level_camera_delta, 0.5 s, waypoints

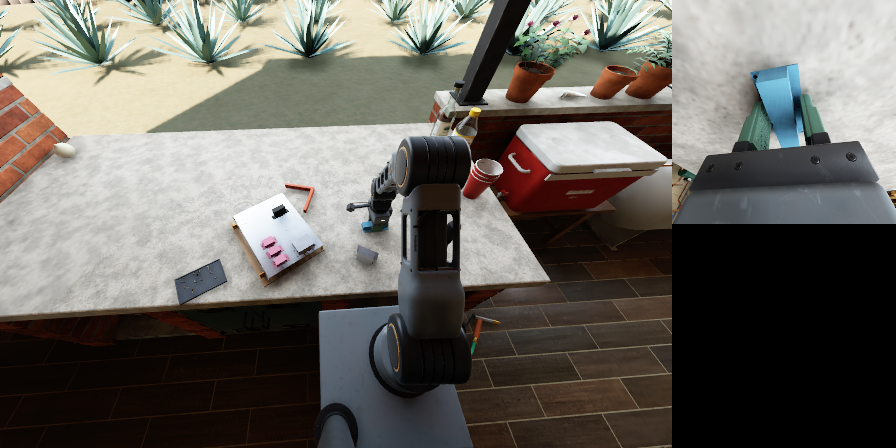R 150 699 506, 0 100 -1, -15 1 99, 38. Base. Head -4 54. Camera 716, 0 81 59, 100 0 0

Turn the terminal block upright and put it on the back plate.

R500500500500500500462 B501500500 E499500
